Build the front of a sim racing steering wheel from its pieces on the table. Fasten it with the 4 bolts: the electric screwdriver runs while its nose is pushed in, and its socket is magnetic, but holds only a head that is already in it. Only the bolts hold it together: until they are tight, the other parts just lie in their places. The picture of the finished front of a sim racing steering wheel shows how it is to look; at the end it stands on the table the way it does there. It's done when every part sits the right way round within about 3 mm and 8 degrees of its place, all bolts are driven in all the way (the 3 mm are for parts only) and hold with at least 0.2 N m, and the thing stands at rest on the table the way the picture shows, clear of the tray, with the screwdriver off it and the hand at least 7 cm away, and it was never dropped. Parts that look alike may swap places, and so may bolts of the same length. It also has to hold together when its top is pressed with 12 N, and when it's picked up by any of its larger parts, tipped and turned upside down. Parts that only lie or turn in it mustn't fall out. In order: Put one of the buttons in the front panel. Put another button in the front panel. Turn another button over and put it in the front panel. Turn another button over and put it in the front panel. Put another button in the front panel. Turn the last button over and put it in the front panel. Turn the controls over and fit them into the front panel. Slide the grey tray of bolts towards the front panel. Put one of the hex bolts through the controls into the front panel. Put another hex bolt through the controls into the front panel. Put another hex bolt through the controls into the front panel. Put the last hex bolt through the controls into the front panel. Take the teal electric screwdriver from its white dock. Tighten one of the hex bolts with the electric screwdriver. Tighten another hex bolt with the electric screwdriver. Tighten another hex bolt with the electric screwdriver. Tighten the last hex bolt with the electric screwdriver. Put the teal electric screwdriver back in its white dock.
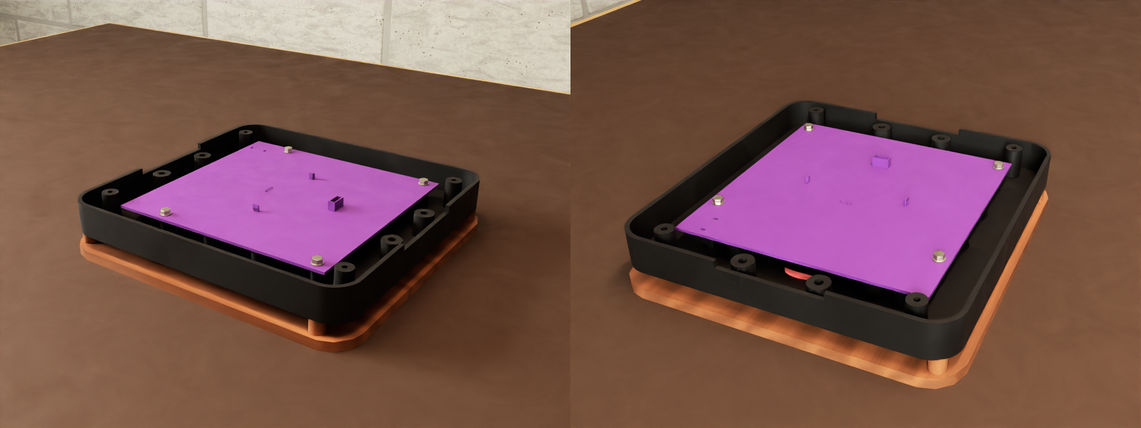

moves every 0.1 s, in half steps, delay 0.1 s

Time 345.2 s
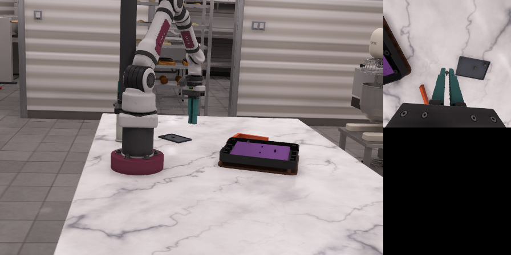C513 R507602722500600492421505561008

R551498420463486514500
R548500422465486513500
R547498425466486514500
R546498426466486514500
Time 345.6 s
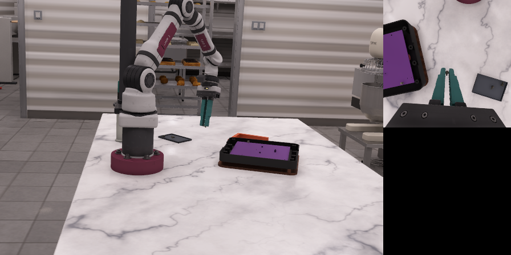C513 R518601705491594468414509551008

R544500427465486513500
R544500427465486513500
R544500427464486515500
R544498427466486514500
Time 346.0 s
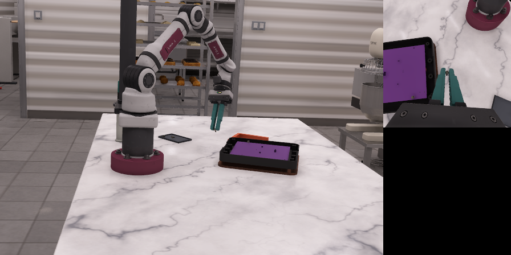C513 R527600690485583446409510541008

R544498427465486513500
R547502428463486514500
R551510427464484515500
R550518428464484515500
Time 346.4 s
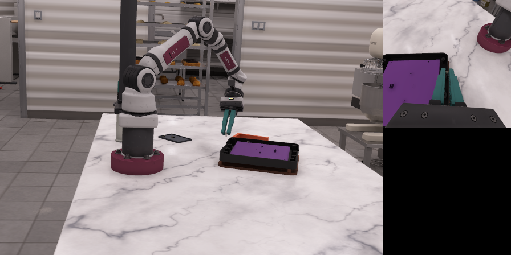C513 R536600675482566427405508530008

R547524431466484514500
R540528442472486512500
R532532455479488508500
R519528472488492504500
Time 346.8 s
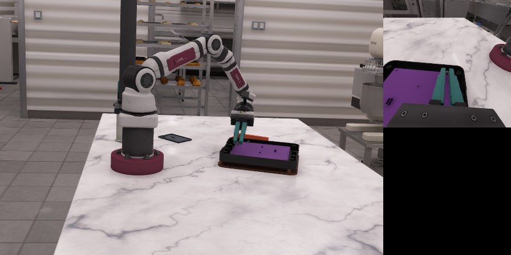C513 R545605661483546413402502520008

R511522488
R505512497
hold
hold
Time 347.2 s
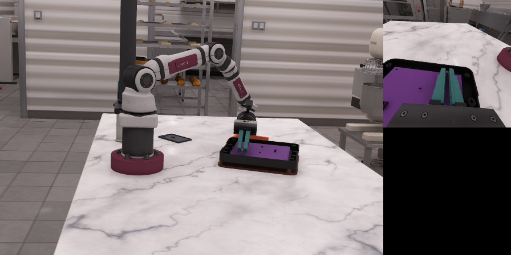C513 R548609658485541410401502517008

hold
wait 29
R500502500498500501500
R500502497
R500504497
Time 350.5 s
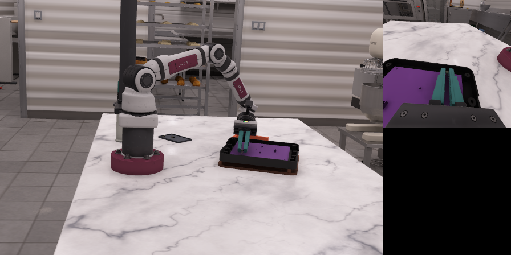C513 R548609658485540410401501517008

hold
R500504500
R500504500
R500504500
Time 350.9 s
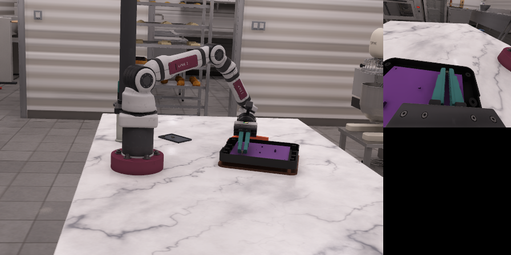C513 R548610657485540410401501517008

R500504500
R500504500
R500504500
hold
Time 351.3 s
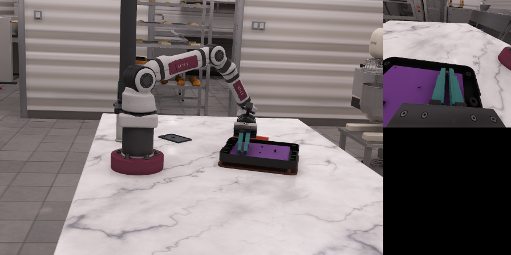C513 R548611657485540410401501517008

hold
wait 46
R500500500500500500514
R500500500500500500504
R500496500
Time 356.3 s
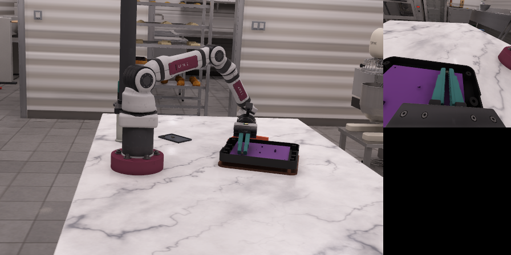C513 R548611657485540410401501517015

R500486500
R498476504502502499500
R487472519508504497500
R474472536513506494504
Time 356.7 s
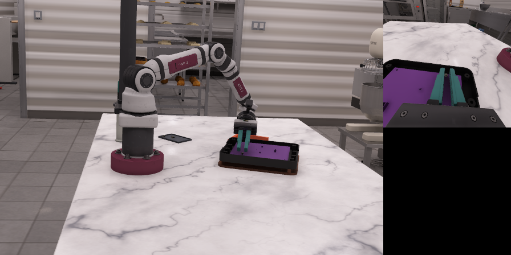C513 R547608658485541410402502517012

R459470553520510491500
R450470567528512488500
R443476575533514484500
R441484576533516484500
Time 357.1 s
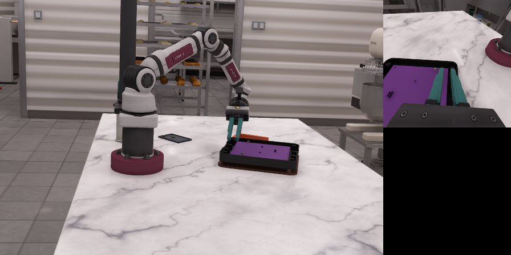C513 R539602670484557419403506524016

R443492572534516486500
R447496571534516486500
R449500570534514486500
R452502571534514486500
